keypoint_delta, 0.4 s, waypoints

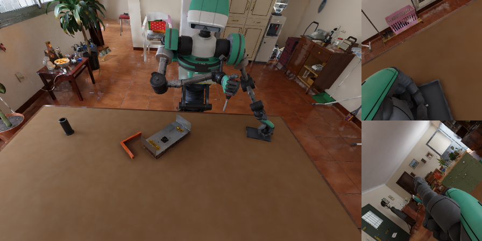R 334 384 681, 83 -9 -55, -56 -12 -82, 0, tips 65 95 80, 22 35 67, 5 32 58, -11 29 52, -27 34 66. L 591 756 713, -4 97 -25, -100 -2 8, 0, tips 18 -38 106, 19 -52 108, 6 -44 70, -10 -40 62, -21 -39 56. Base. Camera 1515, 5 68 74, 100 -7 0

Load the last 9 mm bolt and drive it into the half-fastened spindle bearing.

R500499499501502501501502501t499501500i500502497m500503499r499502498l500502497 L499489500500500500500500500t500499499i500502499m500500500r500500500l500500500 B500500500
